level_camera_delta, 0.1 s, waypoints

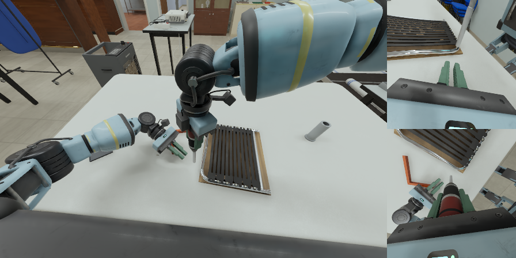R 0 317 227, -4 100 -2, 52 0 -85, 37. L -44 486 269, 76 40 -52, -56 -1 -83, 11. Base. Head 5 50. Camera 531, 0 76 65, 100 0 0

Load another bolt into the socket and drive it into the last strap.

R521506480499474500488 L500499500500500500500 B500500500 E496499
